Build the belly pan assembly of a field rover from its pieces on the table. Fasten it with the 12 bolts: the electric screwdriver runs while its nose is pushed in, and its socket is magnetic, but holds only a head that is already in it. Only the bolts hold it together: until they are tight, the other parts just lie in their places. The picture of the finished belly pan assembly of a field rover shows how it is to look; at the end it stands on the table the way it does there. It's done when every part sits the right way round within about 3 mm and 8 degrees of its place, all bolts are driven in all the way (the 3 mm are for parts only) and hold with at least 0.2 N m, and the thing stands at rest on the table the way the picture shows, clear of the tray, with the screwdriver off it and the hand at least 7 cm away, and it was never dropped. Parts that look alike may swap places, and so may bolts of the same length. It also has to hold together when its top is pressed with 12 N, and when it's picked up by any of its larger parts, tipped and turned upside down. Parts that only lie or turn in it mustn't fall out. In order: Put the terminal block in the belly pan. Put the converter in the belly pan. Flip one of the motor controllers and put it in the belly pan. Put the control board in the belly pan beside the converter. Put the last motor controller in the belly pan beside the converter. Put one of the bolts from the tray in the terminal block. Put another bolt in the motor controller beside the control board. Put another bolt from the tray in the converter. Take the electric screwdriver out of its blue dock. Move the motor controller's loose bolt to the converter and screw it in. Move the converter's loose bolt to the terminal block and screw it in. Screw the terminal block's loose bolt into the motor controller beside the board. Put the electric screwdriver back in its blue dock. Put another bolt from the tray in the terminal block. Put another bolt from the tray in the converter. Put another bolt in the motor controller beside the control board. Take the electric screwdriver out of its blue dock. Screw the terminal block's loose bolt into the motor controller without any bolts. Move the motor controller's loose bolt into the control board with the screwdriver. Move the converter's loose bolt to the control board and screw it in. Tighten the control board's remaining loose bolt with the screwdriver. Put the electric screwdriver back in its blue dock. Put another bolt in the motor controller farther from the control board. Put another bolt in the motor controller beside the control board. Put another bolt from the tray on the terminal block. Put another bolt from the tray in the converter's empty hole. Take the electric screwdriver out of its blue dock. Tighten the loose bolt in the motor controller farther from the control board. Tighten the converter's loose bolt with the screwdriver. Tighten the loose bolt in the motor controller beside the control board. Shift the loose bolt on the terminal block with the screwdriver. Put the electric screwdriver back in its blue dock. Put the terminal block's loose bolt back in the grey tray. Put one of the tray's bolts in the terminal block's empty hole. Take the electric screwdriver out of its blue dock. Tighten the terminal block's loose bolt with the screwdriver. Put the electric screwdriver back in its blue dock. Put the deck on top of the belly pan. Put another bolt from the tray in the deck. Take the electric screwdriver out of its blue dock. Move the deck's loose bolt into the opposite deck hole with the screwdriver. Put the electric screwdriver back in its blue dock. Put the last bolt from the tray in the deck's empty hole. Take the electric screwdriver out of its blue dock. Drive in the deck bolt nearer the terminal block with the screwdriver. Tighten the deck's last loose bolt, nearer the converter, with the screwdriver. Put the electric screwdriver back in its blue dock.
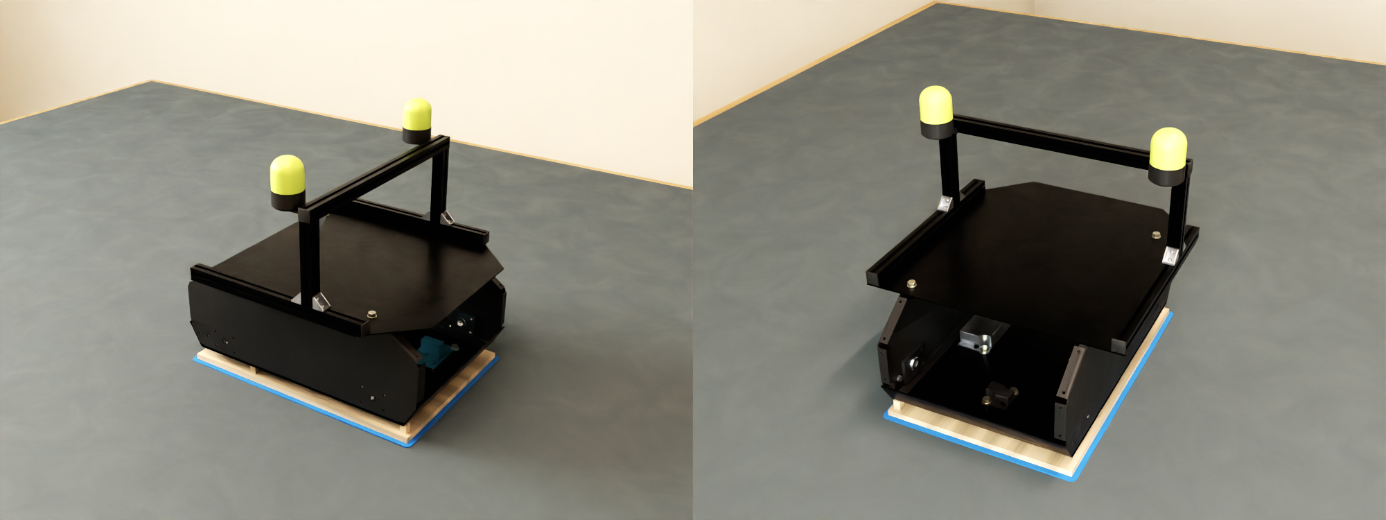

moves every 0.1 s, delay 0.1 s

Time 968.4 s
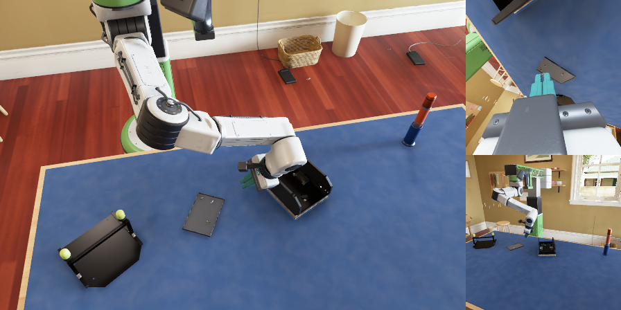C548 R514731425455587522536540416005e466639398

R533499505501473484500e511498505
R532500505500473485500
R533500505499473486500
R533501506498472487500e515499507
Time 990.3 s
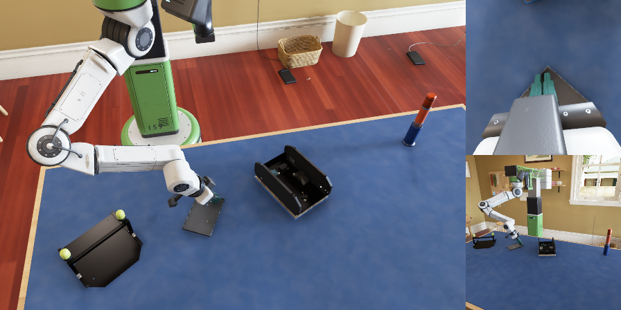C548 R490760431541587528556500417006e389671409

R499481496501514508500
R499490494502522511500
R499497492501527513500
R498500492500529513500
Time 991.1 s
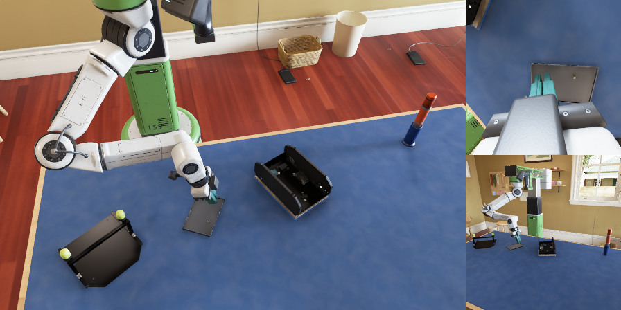C548 R488755425526596506487509401006e388683416

R495501492496532508500
R495501492496532506500
R494500492495532504500
R494499492494531504500
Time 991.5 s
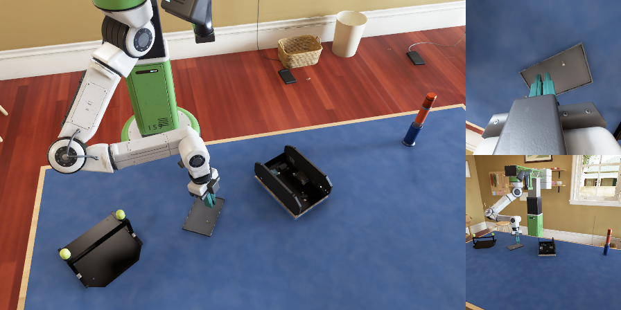C548 R485755421514598489438500422006e392695423

R494499493493531503500
R495499494492532502500
R494499494491532500500
R493499494490531499500e511519518
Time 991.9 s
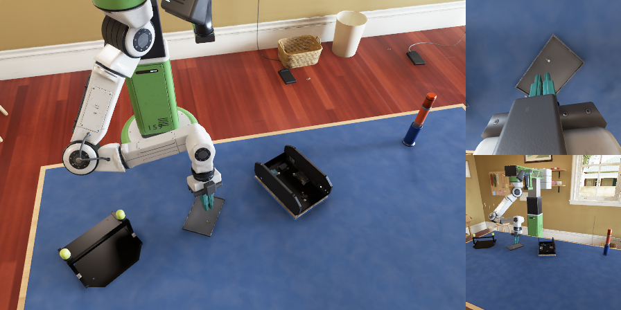C548 R483755419502597474409491459006e397706431

R493499495489530498500
R493499495489530497500
R493500495488529496500
R494501496487528495500
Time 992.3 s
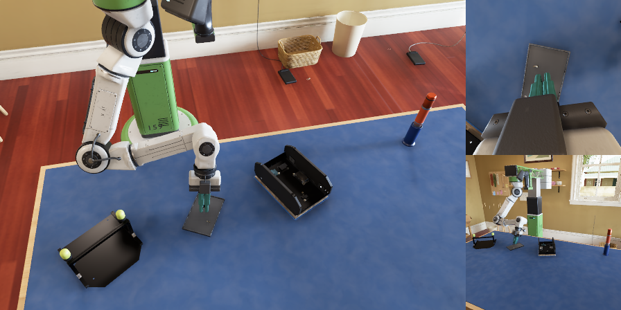C548 R480754416493592462400492498006e400711438

R495507497489522495500
R496513498493514497500
R497514499496507499500
R500510500
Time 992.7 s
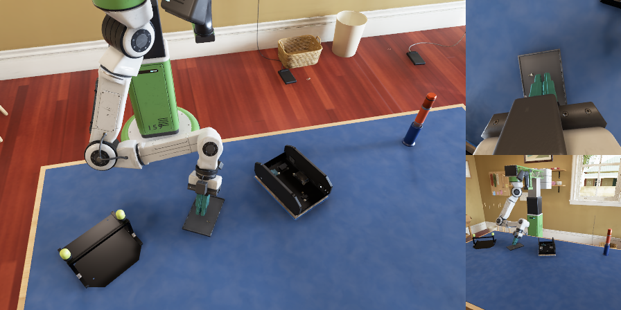C548 R478758415486587452404499527006e403717445

R500505500
hold
hold
hold
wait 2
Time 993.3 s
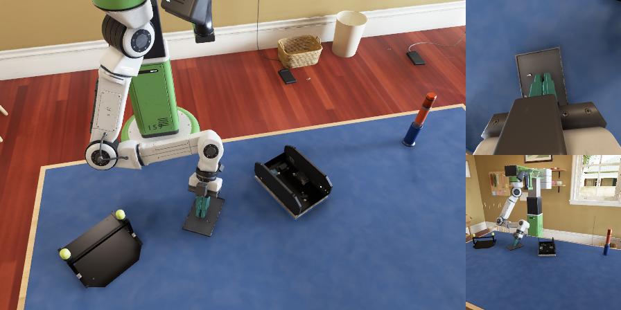C548 R478760415486586452404499528006e403717446

hold
R500500500500500500514
R500500500500500500504
hold
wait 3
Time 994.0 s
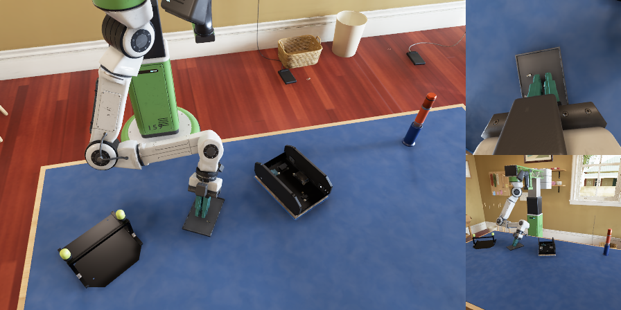C548 R478760415486586452404499528010e403717446

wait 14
R500494500502500499500
R499483501506500498500
R498479503513500496500e497500502
R496485505522501493500
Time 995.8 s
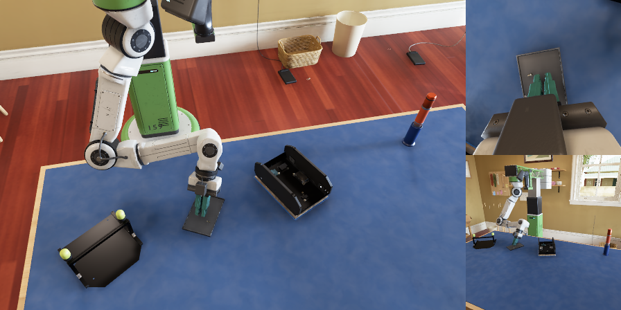C548 R478757415487588455404500528010e402717446

R494493506529500491503e492500508
R494496507532500490500e487492495
R494497507532500491500e482483482
R493497506532500491500e479477476
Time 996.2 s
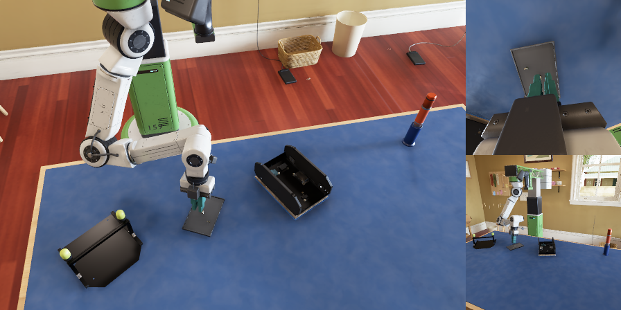C548 R476753418498600492404500528010e399716447

R492496506532500491496e478473474
R492496506532500490500e479470473
R493497505532500490500e482469472
R492497504532501491506e490475476
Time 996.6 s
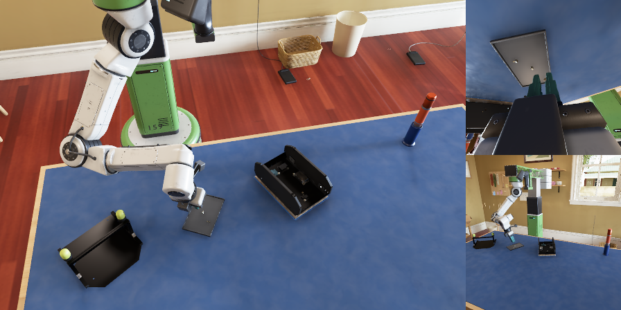C548 R473752421511592538404500527013e390705437

R493498503532501491500
R494500503531500490500e509497489
R497505502527500491500e513496486
R501513499518500495500
